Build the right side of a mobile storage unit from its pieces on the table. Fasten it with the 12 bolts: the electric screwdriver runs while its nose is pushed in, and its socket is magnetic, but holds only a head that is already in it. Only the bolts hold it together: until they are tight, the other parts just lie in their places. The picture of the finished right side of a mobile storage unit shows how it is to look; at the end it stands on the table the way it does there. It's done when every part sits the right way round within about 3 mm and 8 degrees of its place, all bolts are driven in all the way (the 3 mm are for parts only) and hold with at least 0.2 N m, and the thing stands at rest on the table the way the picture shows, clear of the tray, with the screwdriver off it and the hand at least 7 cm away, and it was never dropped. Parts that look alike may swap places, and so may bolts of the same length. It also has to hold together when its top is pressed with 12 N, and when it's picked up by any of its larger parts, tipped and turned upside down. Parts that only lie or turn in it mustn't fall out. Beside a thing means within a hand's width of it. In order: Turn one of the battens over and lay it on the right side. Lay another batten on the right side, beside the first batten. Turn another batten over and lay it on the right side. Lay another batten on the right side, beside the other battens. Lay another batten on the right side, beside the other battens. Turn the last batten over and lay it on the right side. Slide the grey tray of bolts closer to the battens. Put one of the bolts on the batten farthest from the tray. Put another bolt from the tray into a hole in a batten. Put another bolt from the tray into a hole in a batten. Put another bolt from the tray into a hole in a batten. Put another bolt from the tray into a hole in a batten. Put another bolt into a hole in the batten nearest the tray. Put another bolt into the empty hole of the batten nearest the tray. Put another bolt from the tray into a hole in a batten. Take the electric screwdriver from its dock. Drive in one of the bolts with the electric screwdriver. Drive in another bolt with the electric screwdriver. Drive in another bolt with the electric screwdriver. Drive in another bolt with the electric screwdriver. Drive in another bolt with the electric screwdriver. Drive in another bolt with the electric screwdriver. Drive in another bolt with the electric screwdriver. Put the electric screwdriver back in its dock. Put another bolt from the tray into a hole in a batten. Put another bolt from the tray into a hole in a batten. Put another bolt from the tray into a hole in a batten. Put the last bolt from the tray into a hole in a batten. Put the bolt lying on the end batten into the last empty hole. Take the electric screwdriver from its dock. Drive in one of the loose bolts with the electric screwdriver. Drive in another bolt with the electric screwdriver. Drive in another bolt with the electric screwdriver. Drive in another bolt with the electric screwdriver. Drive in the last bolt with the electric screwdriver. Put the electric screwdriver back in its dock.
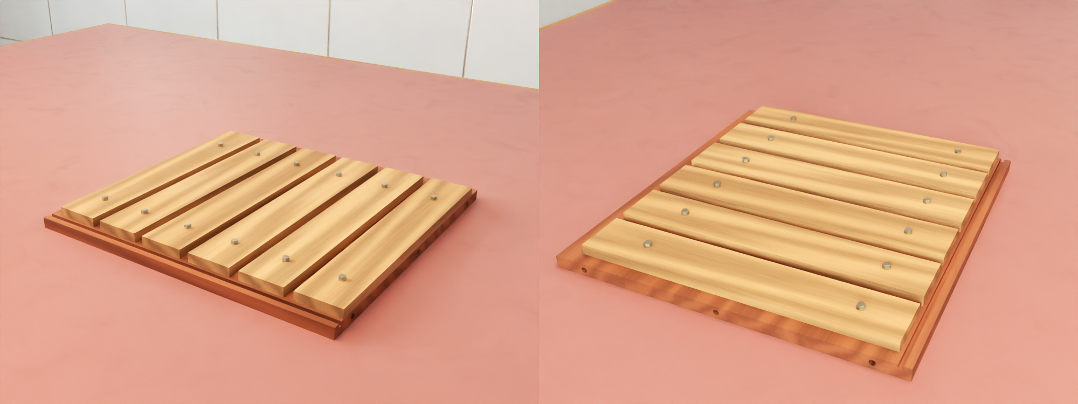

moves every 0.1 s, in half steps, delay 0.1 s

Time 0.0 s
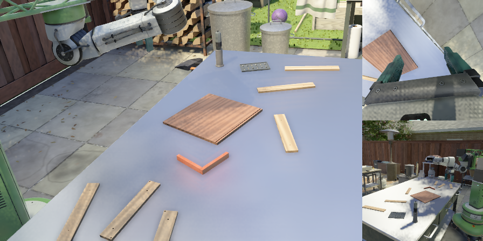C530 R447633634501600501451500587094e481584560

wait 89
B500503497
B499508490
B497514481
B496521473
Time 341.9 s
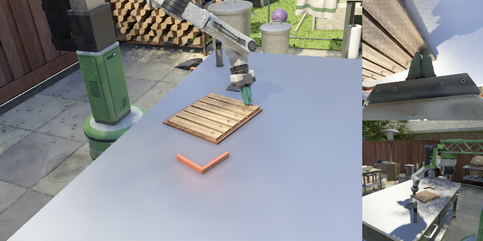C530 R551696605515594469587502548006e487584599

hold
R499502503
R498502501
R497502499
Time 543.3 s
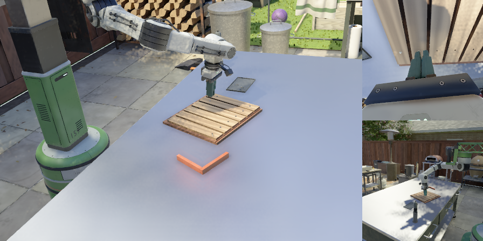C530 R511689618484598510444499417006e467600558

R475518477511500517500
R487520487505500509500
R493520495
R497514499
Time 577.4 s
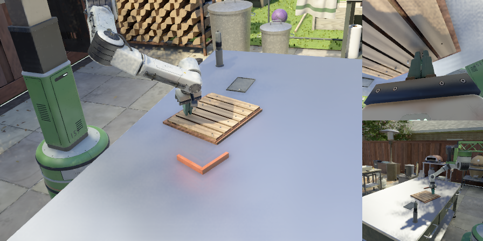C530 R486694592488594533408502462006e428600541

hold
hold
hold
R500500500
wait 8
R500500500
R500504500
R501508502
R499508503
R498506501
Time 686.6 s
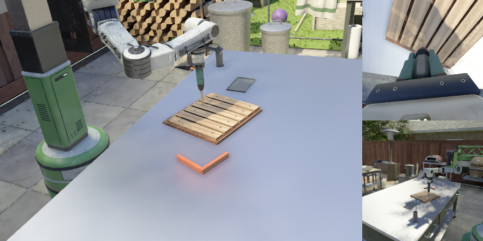C530 R503671614500600500493500400031e450618550

hold
hold
R500508500
hold
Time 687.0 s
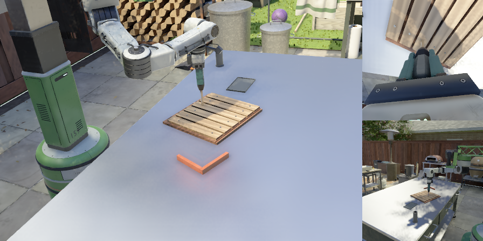C530 R503671614500600500493500400031e450618550

hold
R498508501
hold
hold
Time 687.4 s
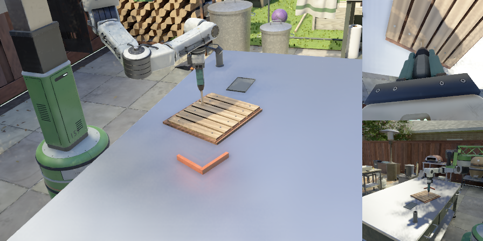C530 R503671614500600500493500400031e450618550

R500508500
hold
hold
hold
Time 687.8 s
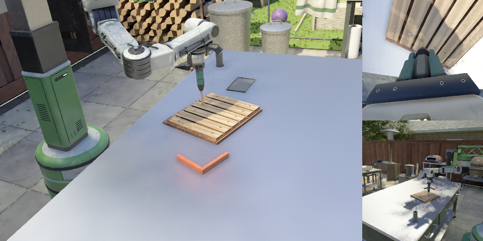C530 R503671614500600500493500400031e450618550

R498508501
hold
hold
hold
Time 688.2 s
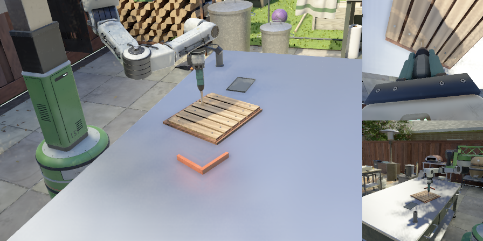C530 R503671614500600500493500400031e450618550

R500508500
hold
hold
R498508501
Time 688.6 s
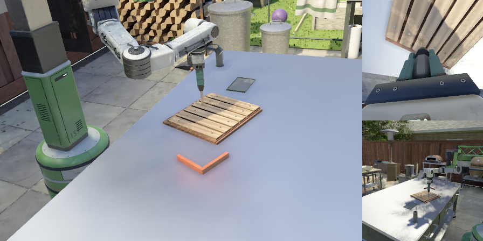C530 R503671614500600500493500400031e450618550

hold
hold
hold
hold
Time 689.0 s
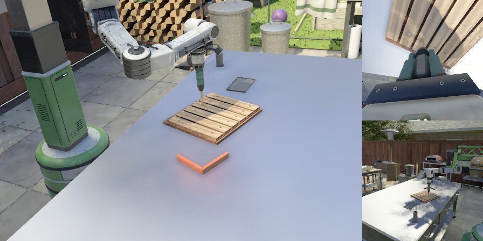C530 R503671614500600500493500400031e450618550

hold
hold
hold
hold
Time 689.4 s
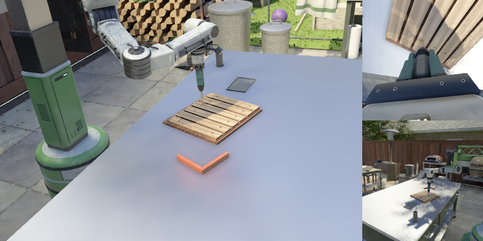C530 R503671614500600500493500400031e450618550

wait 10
Re496514502
Re495536507
Re491554513
Re490562516
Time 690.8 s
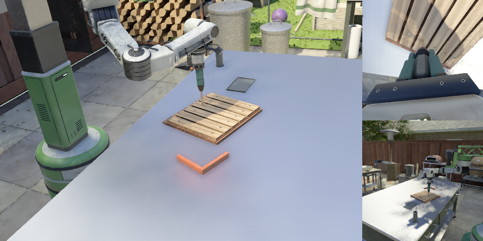C530 R503671614500600500493500400031e450621551

Re489564519
Re492564520
R500494500
R500476500
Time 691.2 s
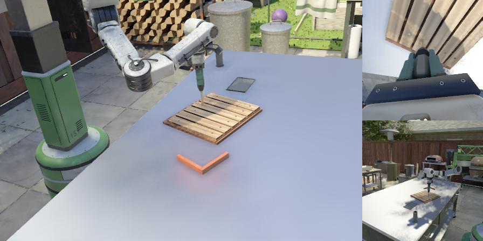C530 R503671614500600500493500400031e449632554

R499468498
R498468501
R498460501
R501442502
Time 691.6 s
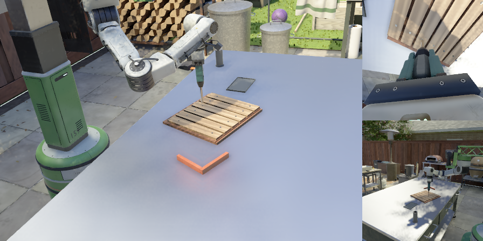C530 R503666614500600500493500400031e450631554

R505428518
R511426544
R517440570
R521458590
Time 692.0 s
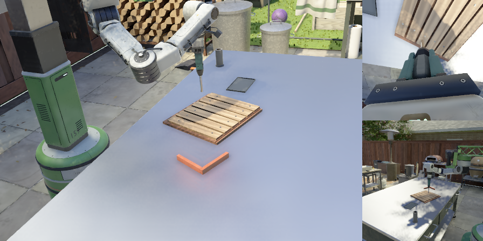C530 R504653618500600500493500400031e458623555

R523474603
R525482606
R526490608
R526494608e575490585
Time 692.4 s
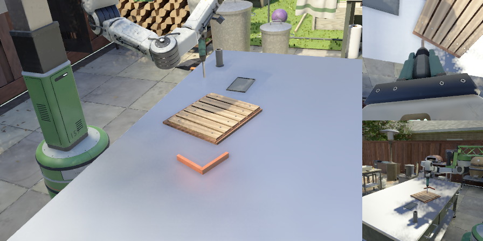C530 R509646638499600500493500400031e476617568

R527496610
R527496610
R527498607
R527498607
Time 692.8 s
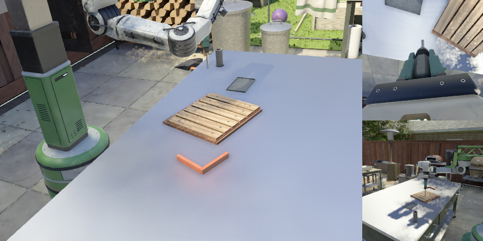C530 R514646661499600500493500400031e491614586

R527498607e541490598
R526498608
R525500606
R525500606
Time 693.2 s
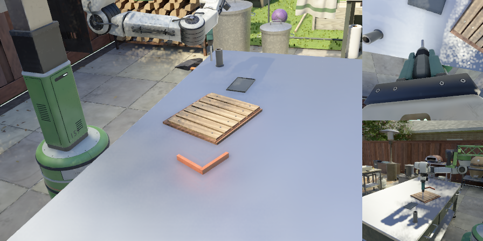C530 R520646684499600500493500400031e500611607

R526498608
R526498608
R526498608
R527500605
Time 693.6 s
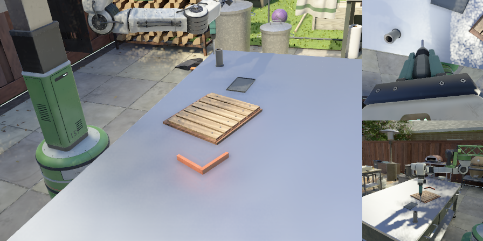C530 R525646706499600500493500400031e504607629

R526502599
R525502588
R520504571
R516504554
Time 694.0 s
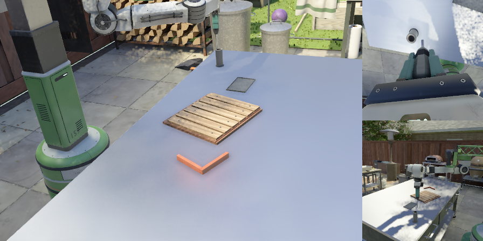C530 R530647727499600500493500400031e502602651

R511506535e488506542
R506508517
R503508505
hold
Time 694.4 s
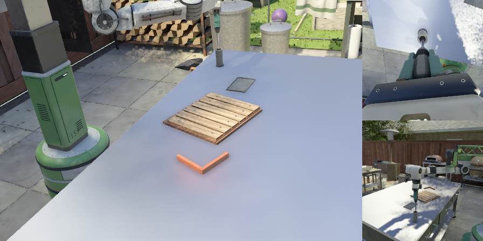C530 R532649736499600500493500400031e500603661

hold
hold
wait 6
R500502500
R500512500
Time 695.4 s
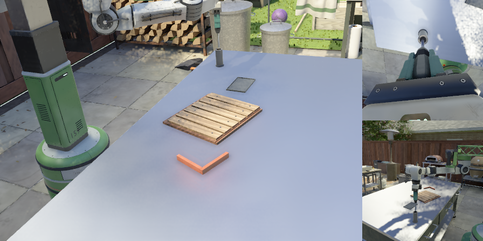C530 R533649736500600500493500400031e500603661

R499528498
R499548498
R500562500
R501566502
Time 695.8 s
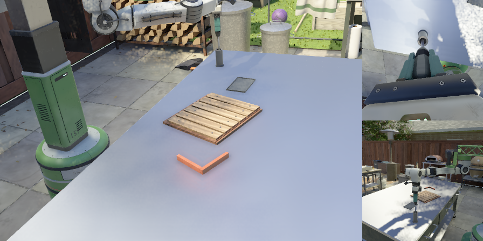C530 R533655736500600500493500400031e499606660

R498564501
R498556501
R499544498
R500530500
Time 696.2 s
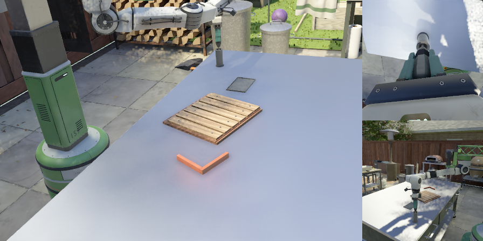C530 R533669736499600500493500400031e499613661

R500518500
R500506500
hold
hold
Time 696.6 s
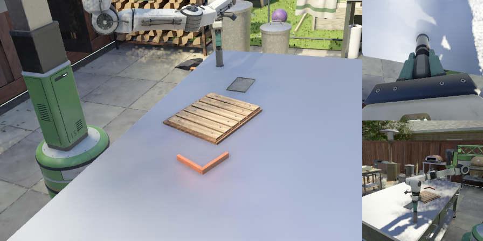C530 R533674736499600500493500400031e498615661

hold
R500498500500500500527
R500500500
hold
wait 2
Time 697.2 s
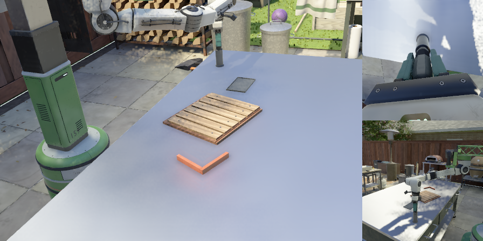C530 R533674736499600500493500400042e498615661

hold
hold
R500492500
R500478500
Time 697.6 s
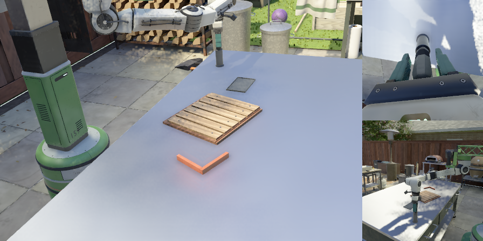C530 R533674736499600500493500400058e498615661

R500458500e504486498
R500438500
R500426500
R498422501
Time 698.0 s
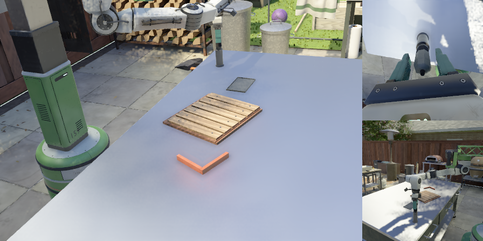C530 R533666736499600500493500400058e499612660

R498432501
R498442501
R500456500
R500470500e500492504
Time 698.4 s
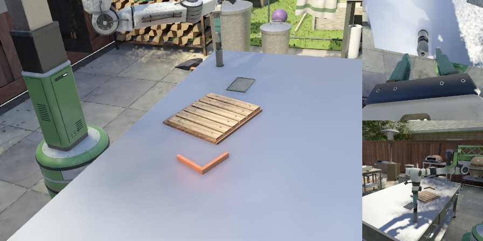C530 R533652736499600500493500400058e500604661

R499484498
hold
R500494500
hold
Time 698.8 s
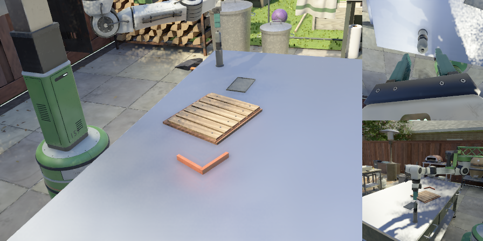C530 R533647736499600500493500400058e500603661

hold
hold
hold
hold
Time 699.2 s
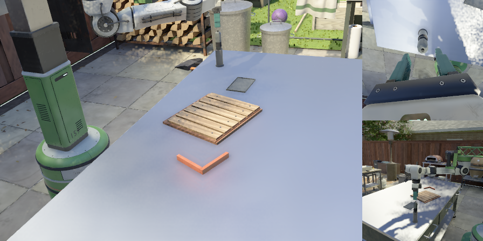C530 R533647736499600500493500400058e500603661

hold
R500500500
hold
hold
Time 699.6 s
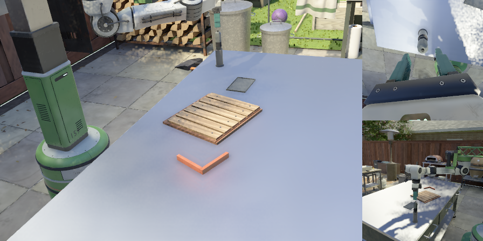C530 R533647736499600500493500400058e500603661

done
